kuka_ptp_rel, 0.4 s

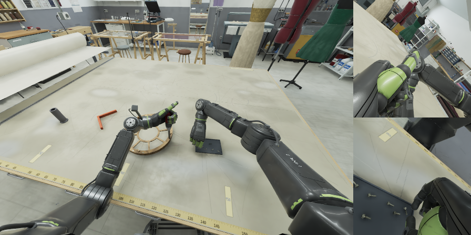R joints 67 14 -78 47 99 -108 -132, 463 -127 786, -8 1 -100, -97 23 8, 3, tips 18 34 107, 18 60 108, 6 43 74, -10 41 66, -21 39 60. L joints 24 12 -16 90 96 -60 20, 482 -18 970, -37 -93 -4, -93 37 -5, 0, tips 65 -95 79, 23 -33 65, 5 -31 66, -11 -31 67, -28 -45 76. Torso joints 394. Base. Head 0 45. Camera 103 0 1366, 71 0 -71, 0 -100 0

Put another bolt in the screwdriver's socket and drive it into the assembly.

R: PTP_REL {A1 -0.97, A2 0.95, A3 -0.26, A4 0.50, A5 -0.91, A6 0.87, A7 -1.76}
R: GRIP(3.6)
L: PTP_REL {A1 0.25, A2 0.02, A3 -0.09, A4 0.31, A5 -0.21, A6 0.10, A7 0.60}
